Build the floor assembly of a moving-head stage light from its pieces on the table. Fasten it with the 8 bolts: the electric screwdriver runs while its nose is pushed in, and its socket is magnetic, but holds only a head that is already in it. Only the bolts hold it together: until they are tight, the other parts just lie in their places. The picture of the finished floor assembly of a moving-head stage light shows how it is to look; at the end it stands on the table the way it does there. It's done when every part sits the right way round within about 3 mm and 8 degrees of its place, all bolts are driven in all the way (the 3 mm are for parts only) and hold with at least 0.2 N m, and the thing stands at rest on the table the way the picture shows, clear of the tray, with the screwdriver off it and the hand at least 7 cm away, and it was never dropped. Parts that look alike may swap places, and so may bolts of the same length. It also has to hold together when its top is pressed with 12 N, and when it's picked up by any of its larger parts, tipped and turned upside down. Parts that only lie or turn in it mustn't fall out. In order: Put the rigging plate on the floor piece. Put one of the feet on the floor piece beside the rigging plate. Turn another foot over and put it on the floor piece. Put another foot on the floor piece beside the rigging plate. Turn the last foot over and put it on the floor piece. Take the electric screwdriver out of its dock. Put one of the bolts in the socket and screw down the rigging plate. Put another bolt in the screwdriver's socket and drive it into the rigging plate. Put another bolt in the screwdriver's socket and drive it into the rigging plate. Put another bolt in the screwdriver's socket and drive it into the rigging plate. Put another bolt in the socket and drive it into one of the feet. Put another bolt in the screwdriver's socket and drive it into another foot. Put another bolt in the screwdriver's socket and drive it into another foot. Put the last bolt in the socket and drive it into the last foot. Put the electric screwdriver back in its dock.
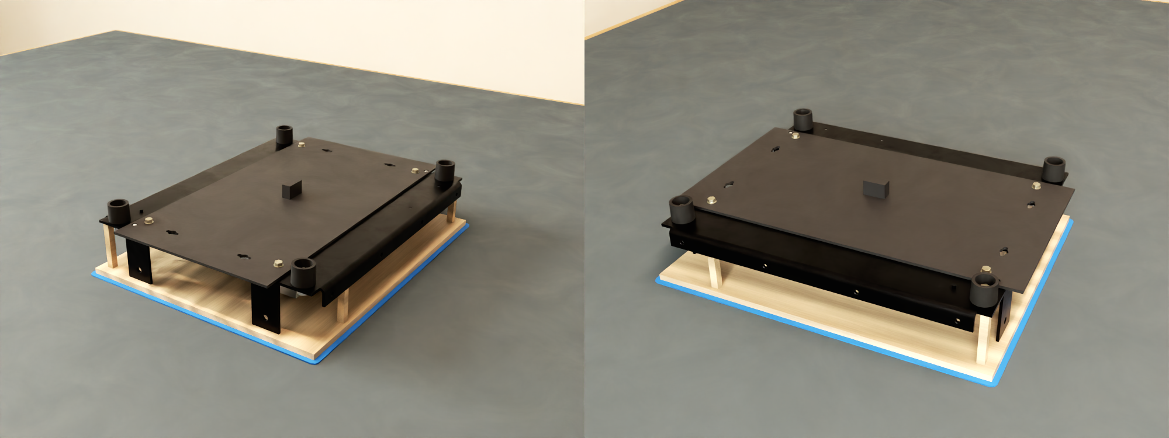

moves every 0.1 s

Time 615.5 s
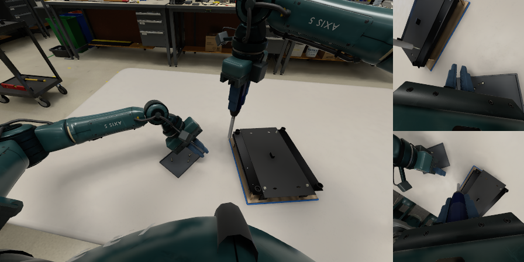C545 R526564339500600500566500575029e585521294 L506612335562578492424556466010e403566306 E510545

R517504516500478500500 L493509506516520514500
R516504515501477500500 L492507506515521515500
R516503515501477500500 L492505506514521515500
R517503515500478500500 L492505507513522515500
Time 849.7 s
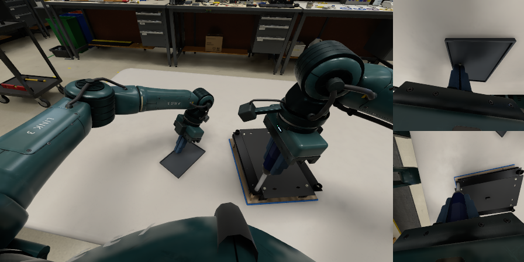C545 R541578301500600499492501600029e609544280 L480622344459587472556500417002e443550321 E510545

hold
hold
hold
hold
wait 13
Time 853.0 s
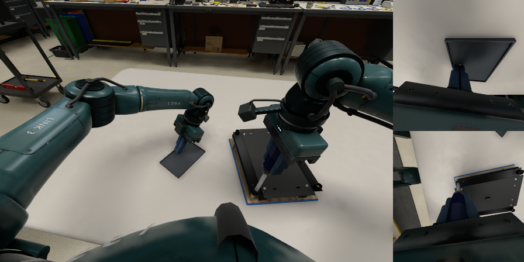C545 R541578301500600499492501600029e609544280 L480622344459587472556500417002e443550321 E510545

hold
hold
hold
hold
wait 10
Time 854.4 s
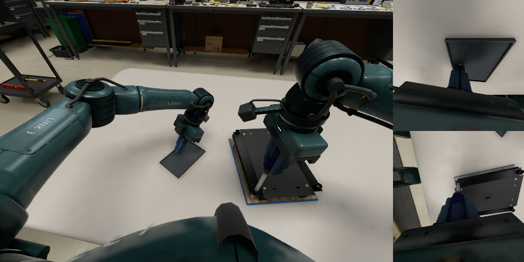C545 R541578301500600499492501600029e609544280 L480622344459587472556500417002e443550321 E510545

hold
hold
hold
hold
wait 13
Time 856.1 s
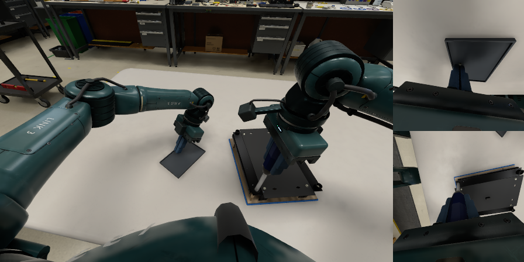C545 R541578301500600499492501600029e609544280 L480622344459587472556500417002e443550321 E510545

hold
hold
hold
hold
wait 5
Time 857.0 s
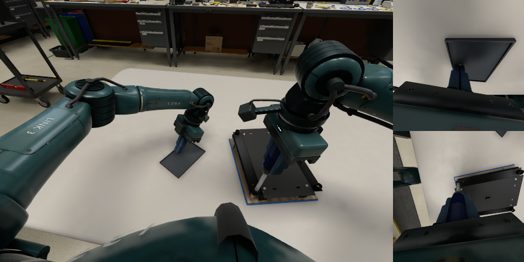C545 R541578301500600499492501600029e609544280 L480622344459587472556500417002e443550321 E510545

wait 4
R500498500
R500496500e501494500
R499494500
R499493500e501490500
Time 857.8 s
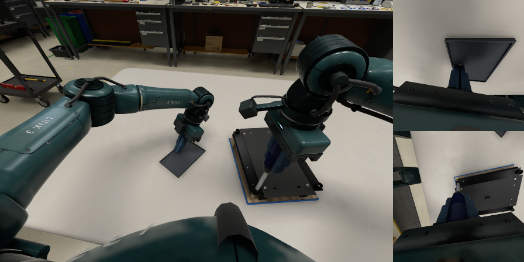C545 R540576301500600499492501600029e610541280 L480621344459587472556500417002e443549322 E510545

R500493500
R500494500e501490499
R500494500 Le500501500
R500494500e501492499
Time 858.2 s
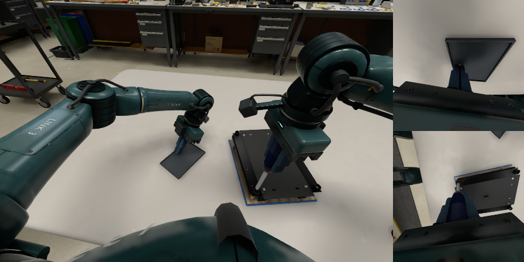C545 R540576301500600499492501600029e610540280 L480623344459587472556500417002e443551321 E510545

R500494500 Le499502500
R500493500e501492499
hold
R500497500
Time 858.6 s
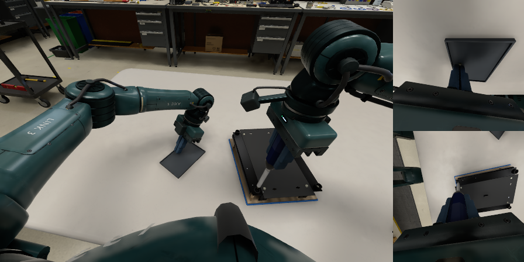C545 R540573301500600499492501600029e610536279 L480622344459587472556500417002e443550321 E510545

hold
R500499500
hold
hold
hold
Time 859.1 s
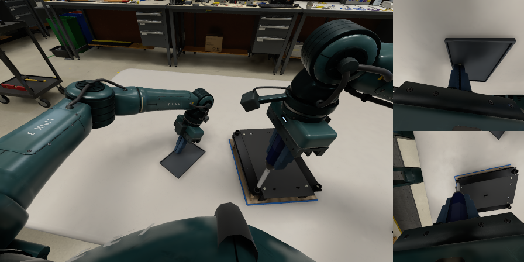C545 R540573301500600499492501600029e610537279 L480622344459587472556500417002e443551321 E510545

hold
hold
hold
hold
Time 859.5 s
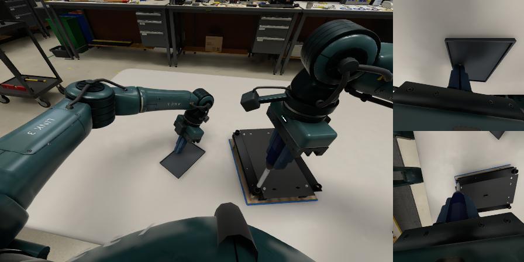C545 R540573301500600499492501600029e610537279 L480622344459587472556500417002e443551321 E510545

hold
hold
hold
hold
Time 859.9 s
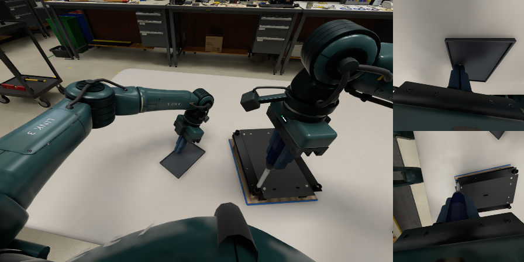C545 R540573301500600499492501600029e610537279 L480622344459587472556500417002e443551321 E510545

hold
hold
hold
hold
hold
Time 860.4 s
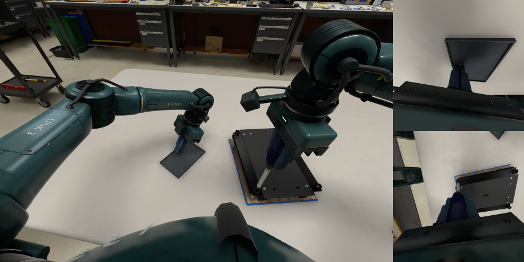C545 R540573301500600499492501600029e610537279 L480622344459587472556500417002e443551321 E510545

hold
hold
hold
hold
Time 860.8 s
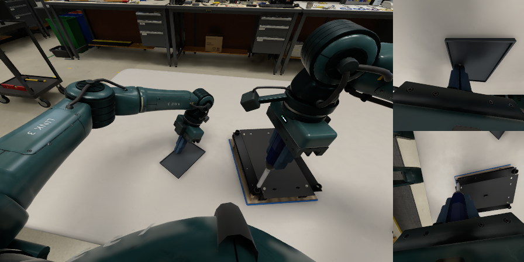C545 R540573301500600499492501600029e610537279 L480622344459587472556500417002e443551321 E510545

hold
hold
hold
hold
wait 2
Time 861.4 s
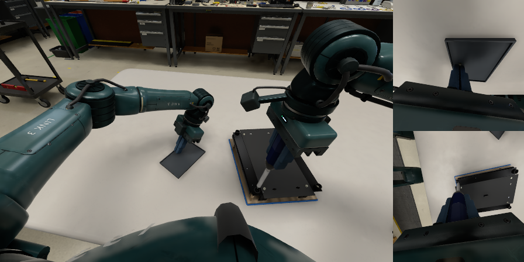C545 R540573301500600499492501600029e610537279 L480622344459587472556500417002e443551321 E510545

hold
hold
hold
hold
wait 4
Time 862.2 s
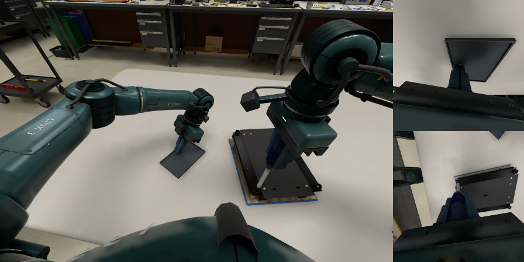C545 R540573301500600499492501600029e610537279 L480622344459587472556500417002e443551321 E510545

hold
hold
hold
hold
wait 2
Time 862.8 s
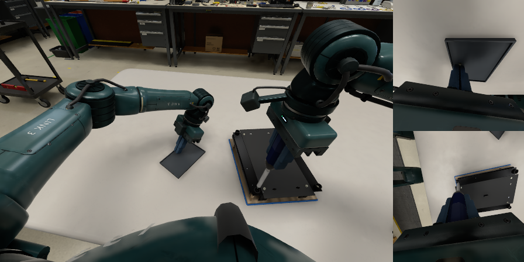C545 R540573301500600499492501600029e610537279 L480622344459587472556500417002e443551321 E510545

hold
hold
hold
hold
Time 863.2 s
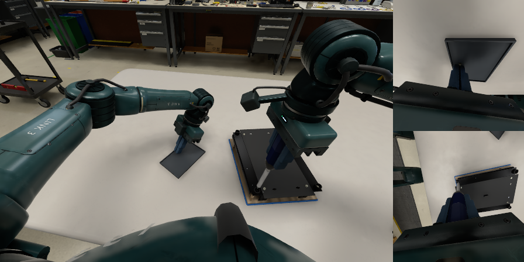C545 R540573301500600499492501600029e610537279 L480622344459587472556500417002e443551321 E510545

hold
hold
hold
hold
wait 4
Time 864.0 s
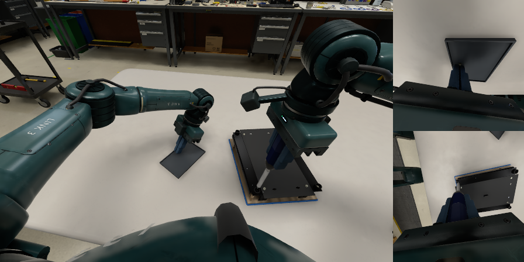C545 R540573301500600499492501600029e610537279 L480622344459587472556500417002e443551321 E510545

hold
hold
hold
hold
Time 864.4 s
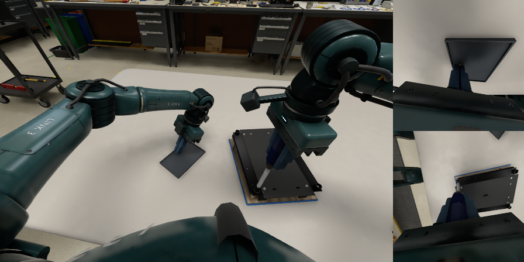C545 R540573301500600499492501600029e610537279 L480622344459587472556500417002e443551321 E510545

hold
hold
hold
hold
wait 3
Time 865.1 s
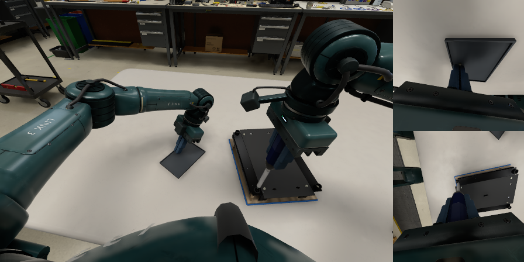C545 R540573301500600499492501600029e610537279 L480622344459587472556500417002e443551321 E510545

hold
hold
hold
hold
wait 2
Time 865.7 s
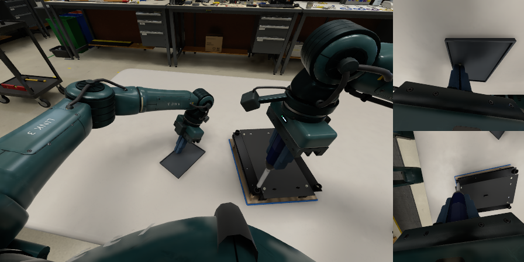C545 R540573301500600499492501600029e610537279 L480622344459587472556500417002e443551321 E510545

hold
hold
hold
hold
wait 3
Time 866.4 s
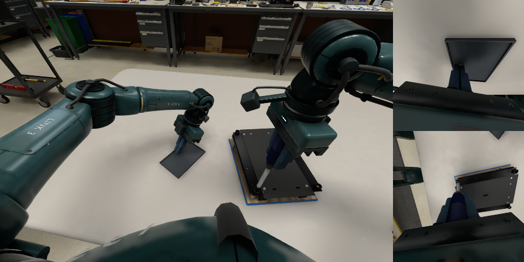C545 R540573301500600499492501600029e610537279 L480622344459587472556500417002e443551321 E510545

hold
hold
hold
hold
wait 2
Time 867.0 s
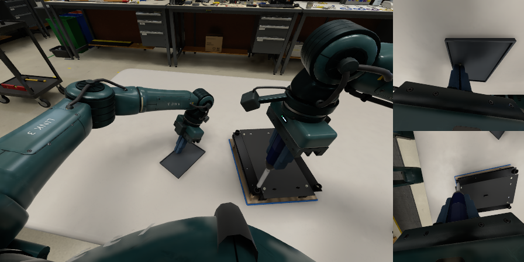C545 R540573301500600499492501600029e610537279 L480622344459587472556500417002e443551321 E510545

hold
hold
hold
hold
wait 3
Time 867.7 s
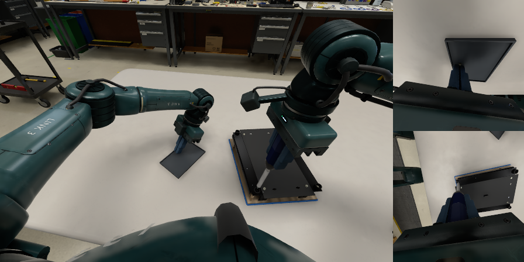C545 R540573301500600499492501600029e610537279 L480622344459587472556500417002e443551321 E510545

hold
hold
hold
hold
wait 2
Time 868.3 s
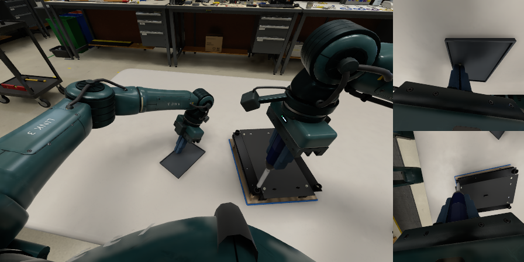C545 R540573301500600499492501600029e610537279 L480622344459587472556500417002e443551321 E510545

hold
hold
hold
hold
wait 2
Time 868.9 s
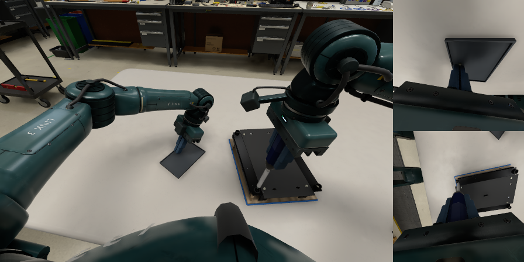C545 R540573301500600499492501600029e610537279 L480622344459587472556500417002e443551321 E510545

hold
hold
hold
hold
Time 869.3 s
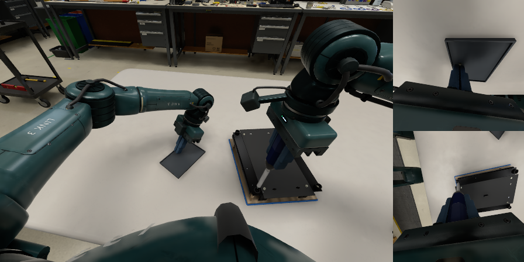C545 R540573301500600499492501600029e610537279 L480622344459587472556500417002e443551321 E510545

hold
hold
hold
hold
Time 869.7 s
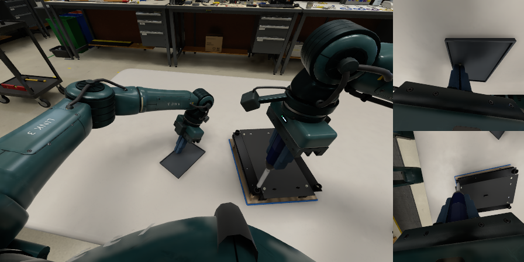C545 R540573301500600499492501600029e610537279 L480622344459587472556500417002e443551321 E510545

hold
hold
hold
hold
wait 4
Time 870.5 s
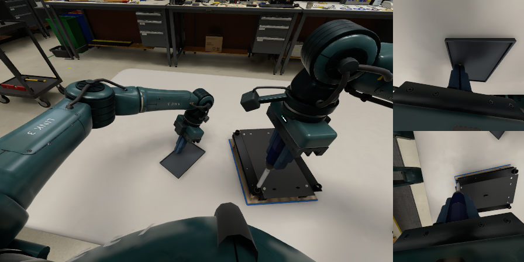C545 R540573301500600499492501600029e610537279 L480622344459587472556500417002e443551321 E510545

hold
hold
hold
hold
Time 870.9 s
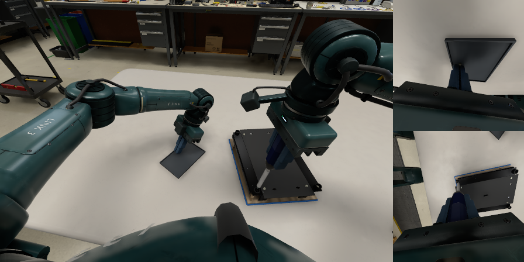C545 R540573301500600499492501600029e610537279 L480622344459587472556500417002e443551321 E510545

hold
hold
hold
hold
